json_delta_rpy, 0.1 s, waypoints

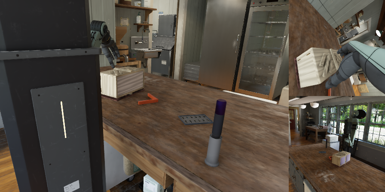R 355 -472 242, -1 -40 -92, 82 -52 22, 115, tips 20 -13 147, 27 125 149, 5 126 150, -16 127 146. Base. Camera -683 132 425, 73 -60 -32, -63 -78 2

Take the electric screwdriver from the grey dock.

{"arm": {"position": {"x": -24.9, "y": -16.8, "z": 0.5}, "rotation": {"roll": 0.0, "pitch": -0.2, "yaw": 1.0}, "thumb": {"thumb_x": 0.0, "thumb_y": -0.2, "thumb_z": 0.5}, "index": {"index_x": -0.1, "index_y": -1.0, "index_z": 0.6}, "middle": {"middle_x": 0.0, "middle_y": 0.2, "middle_z": 0.0}}, "base": {"forward": -0.4, "left": 0.0, "turn_left": -5.2}}
